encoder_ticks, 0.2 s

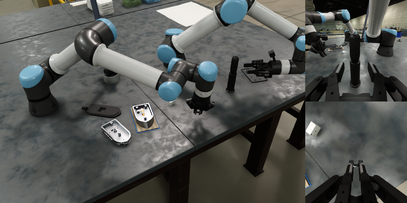R joints 37 56 49 96 76 -102, 576 213 60, -26 9 -96, 65 76 -10, 13. L joints -42 51 66 30 77 0, 521 578 140, -57 -82 -4, -82 57 0, 58. Camera 1306 -400 865, -70 36 -62, 49 87 -5
2473,2680,2603,3138,2917,883,13,1572,2630,2804,2388,2921,2053,58

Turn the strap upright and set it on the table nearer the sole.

2457,2678,2604,3112,2875,1021,0,1572,2630,2803,2388,2921,2053,58
